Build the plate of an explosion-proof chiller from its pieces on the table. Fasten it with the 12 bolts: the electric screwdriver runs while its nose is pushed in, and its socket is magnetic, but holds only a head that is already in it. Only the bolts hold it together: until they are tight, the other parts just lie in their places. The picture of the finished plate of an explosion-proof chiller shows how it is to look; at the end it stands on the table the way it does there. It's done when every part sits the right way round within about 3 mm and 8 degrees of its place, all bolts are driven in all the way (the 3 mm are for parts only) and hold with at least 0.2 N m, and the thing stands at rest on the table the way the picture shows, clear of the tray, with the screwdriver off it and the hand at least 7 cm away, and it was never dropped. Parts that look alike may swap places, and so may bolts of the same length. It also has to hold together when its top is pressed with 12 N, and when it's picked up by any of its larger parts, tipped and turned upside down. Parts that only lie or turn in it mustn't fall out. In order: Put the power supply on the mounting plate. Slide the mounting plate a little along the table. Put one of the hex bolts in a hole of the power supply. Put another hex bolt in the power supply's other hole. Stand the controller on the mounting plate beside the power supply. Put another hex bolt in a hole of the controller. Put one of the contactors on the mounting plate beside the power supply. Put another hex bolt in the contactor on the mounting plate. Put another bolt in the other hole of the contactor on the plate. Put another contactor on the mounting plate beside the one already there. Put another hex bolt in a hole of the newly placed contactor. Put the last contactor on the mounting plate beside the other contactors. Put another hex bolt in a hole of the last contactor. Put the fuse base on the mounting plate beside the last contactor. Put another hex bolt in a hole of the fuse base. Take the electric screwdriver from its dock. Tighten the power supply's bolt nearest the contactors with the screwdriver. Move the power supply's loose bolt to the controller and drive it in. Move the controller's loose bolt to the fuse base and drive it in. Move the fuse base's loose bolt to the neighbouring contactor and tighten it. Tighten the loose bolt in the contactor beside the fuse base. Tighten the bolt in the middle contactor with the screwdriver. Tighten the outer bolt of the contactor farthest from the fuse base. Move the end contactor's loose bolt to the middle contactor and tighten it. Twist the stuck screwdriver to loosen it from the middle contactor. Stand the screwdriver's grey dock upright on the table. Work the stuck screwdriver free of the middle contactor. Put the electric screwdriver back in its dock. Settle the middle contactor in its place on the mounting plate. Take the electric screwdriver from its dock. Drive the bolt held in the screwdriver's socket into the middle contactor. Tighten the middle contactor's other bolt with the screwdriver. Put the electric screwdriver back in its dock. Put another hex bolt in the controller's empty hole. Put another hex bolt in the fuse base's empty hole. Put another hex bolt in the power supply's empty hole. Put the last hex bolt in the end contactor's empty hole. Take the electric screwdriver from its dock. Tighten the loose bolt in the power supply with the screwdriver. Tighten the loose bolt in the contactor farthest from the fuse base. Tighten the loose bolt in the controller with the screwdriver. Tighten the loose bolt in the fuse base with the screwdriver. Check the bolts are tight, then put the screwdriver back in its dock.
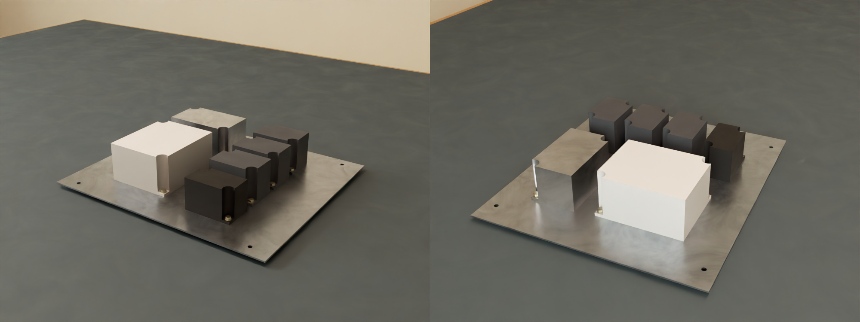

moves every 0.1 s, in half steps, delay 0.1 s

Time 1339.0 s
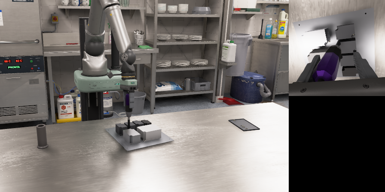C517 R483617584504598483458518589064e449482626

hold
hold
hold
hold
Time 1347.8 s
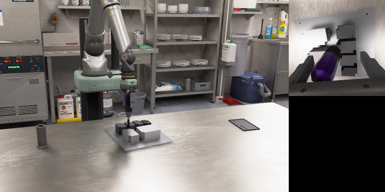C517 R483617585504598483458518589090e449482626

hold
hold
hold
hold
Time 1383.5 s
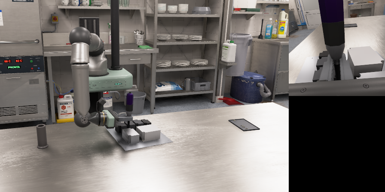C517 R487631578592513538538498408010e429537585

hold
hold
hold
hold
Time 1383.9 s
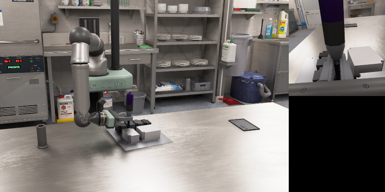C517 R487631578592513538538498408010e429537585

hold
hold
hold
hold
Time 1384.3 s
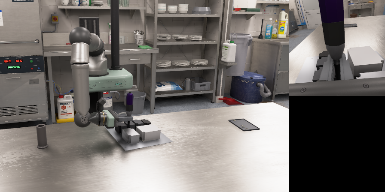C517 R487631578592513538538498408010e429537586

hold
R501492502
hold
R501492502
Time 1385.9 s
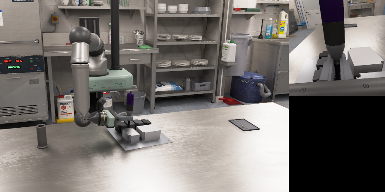C517 R487631578592513538538498408010e429537586

hold
hold
hold
hold
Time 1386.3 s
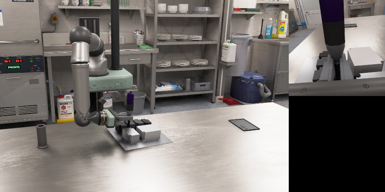C517 R487631578592513538538498408010e429537586

hold
hold
hold
hold
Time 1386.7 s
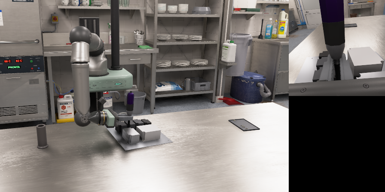C517 R487631578592514538538498408010e429537586

hold
hold
hold
hold
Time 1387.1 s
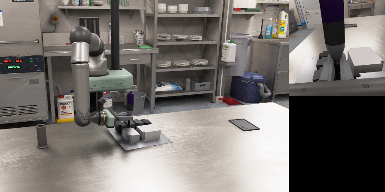C517 R487631578592514538538498408010e429537586

hold
hold
hold
hold
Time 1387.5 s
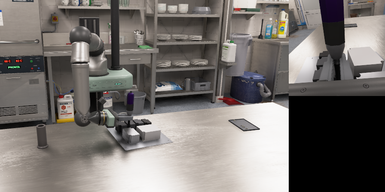C517 R487631578592513538538498408010e429537586

hold
hold
hold
hold
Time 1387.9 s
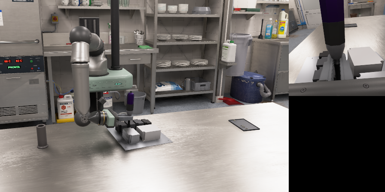C517 R487631578592514538538498408010e429537586

hold
hold
hold
hold
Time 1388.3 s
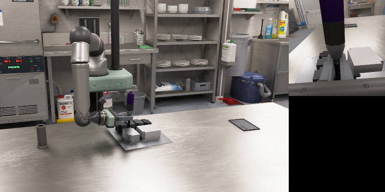C517 R487631578592514538538498408010e429537586

R501492502
hold
hold
hold
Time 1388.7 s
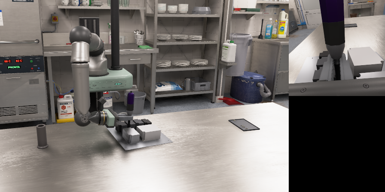C517 R487631578592514538538498408010e429536586

hold
hold
hold
hold
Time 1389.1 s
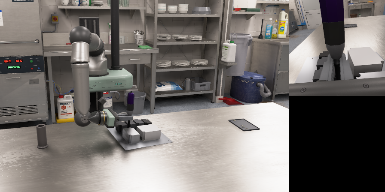C517 R487631578592513538538498408010e429537586

hold
hold
hold
hold
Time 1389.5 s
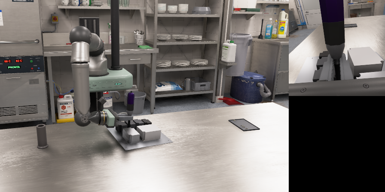C517 R487631578592514538538498408010e429536586

hold
hold
hold
hold
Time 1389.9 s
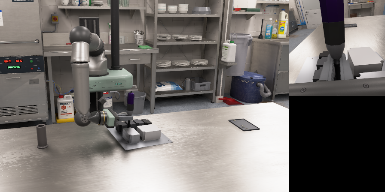C517 R487631578592514538538498408010e429536586

hold
hold
hold
hold
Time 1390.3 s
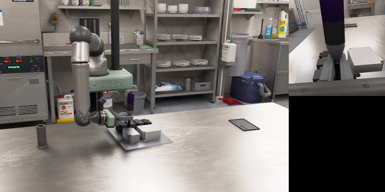C517 R487631578592514538538498408010e429536586

hold
hold
hold
hold
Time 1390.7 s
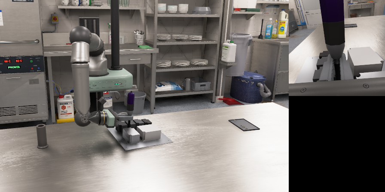C517 R487631578592514538538498408010e429537586

hold
hold
hold
hold
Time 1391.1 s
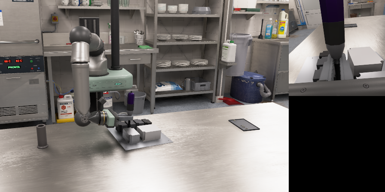C517 R487631578592514538538498408010e429537586

hold
hold
hold
hold
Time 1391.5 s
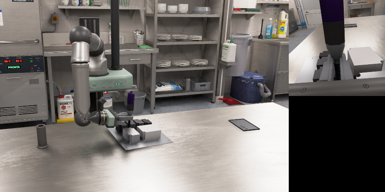C517 R487631578592514538538498408010e429536586

hold
hold
hold
hold
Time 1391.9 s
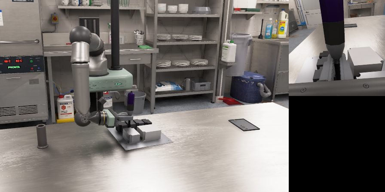C517 R487631578592513538538498408010e429537586

hold
hold
hold
hold
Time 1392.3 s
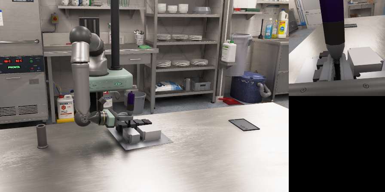C517 R487631578592513538538498408010e429536586

hold
hold
hold
hold
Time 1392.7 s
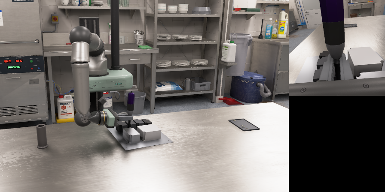C517 R487631578592514538538498408010e429536586

hold
hold
hold
hold
